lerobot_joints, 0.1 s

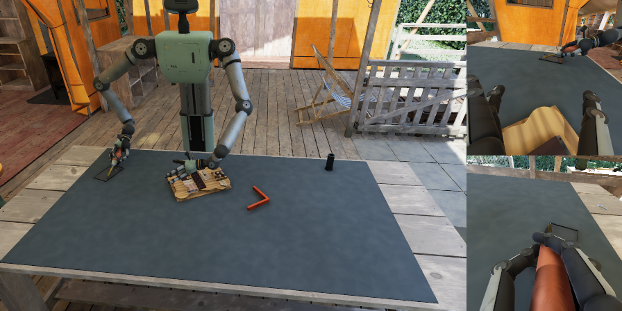R joints 15 60 -107 92 72 -19 145, 385 -384 58, 91 0 -41, 6 -99 14, 24, tips 0 -13 142, 23 -9 143, 0 29 148, -23 -1 145. L joints 36 25 -70 55 -38 44 102, 492 -22 93, 0 -98 -21, -100 0 0, 126, tips 0 76 145, 23 -102 130, 0 -74 147, -23 -102 129. Torso joints 871. Base. Camera 1806 437 987, -85 -8 -52, -9 100 0
{"right_j1.pos": 14.8, "right_j2.pos": 59.9, "right_j3.pos": -106.6, "right_j4.pos": 91.6, "right_j5.pos": 72.5, "right_j6.pos": -18.9, "right_j7.pos": 145.3, "right_grip.pos": 19, "right_thumb_x.pos": 0.0, "right_thumb_y.pos": -13.1, "right_thumb_z.pos": 142.4, "right_index_x.pos": 23.0, "right_index_y.pos": -9.0, "right_index_z.pos": 142.8, "right_middle_x.pos": 0.0, "right_middle_y.pos": 28.5, "right_middle_z.pos": 147.5, "right_ring_x.pos": -23.0, "right_ring_y.pos": -1.4, "right_ring_z.pos": 145.1, "left_j1.pos": 36.2, "left_j2.pos": 24.9, "left_j3.pos": -70.3, "left_j4.pos": 55.4, "left_j5.pos": -38.1, "left_j6.pos": 44.3, "left_j7.pos": 102.1, "left_grip.pos": 100, "left_thumb_x.pos": 0.0, "left_thumb_y.pos": 76.1, "left_thumb_z.pos": 145.4, "left_index_x.pos": 23.0, "left_index_y.pos": -101.9, "left_index_z.pos": 129.9, "left_middle_x.pos": 0.0, "left_middle_y.pos": -73.8, "left_middle_z.pos": 146.8, "left_ring_x.pos": -23.0, "left_ring_y.pos": -102.5, "left_ring_z.pos": 129.0, "t1.pos": 871.3, "forward.pos": 0.0, "left.pos": 0.0, "turn_left.pos": 0.0}

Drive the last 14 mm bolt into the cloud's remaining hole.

{"right_j1.pos": 14.9, "right_j2.pos": 59.4, "right_j3.pos": -106.3, "right_j4.pos": 90.6, "right_j5.pos": 71.7, "right_j6.pos": -19.0, "right_j7.pos": 145.9, "right_grip.pos": 7, "right_thumb_x.pos": 0.0, "right_thumb_y.pos": 12.7, "right_thumb_z.pos": 126.6, "right_index_x.pos": 23.0, "right_index_y.pos": -9.3, "right_index_z.pos": 143.1, "right_middle_x.pos": 0.0, "right_middle_y.pos": -1.7, "right_middle_z.pos": 136.0, "right_ring_x.pos": -23.0, "right_ring_y.pos": -4.3, "right_ring_z.pos": 143.6, "left_j1.pos": 36.1, "left_j2.pos": 24.9, "left_j3.pos": -70.3, "left_j4.pos": 55.4, "left_j5.pos": -38.1, "left_j6.pos": 44.4, "left_j7.pos": 102.1, "left_grip.pos": 100, "left_thumb_x.pos": 0.0, "left_thumb_y.pos": 76.1, "left_thumb_z.pos": 145.4, "left_index_x.pos": 23.0, "left_index_y.pos": -103.3, "left_index_z.pos": 128.3, "left_middle_x.pos": 0.0, "left_middle_y.pos": -73.8, "left_middle_z.pos": 146.8, "left_ring_x.pos": -23.0, "left_ring_y.pos": -102.5, "left_ring_z.pos": 129.0, "t1.pos": 871.4, "forward.pos": 0.0, "left.pos": 0.2, "turn_left.pos": 0.0}
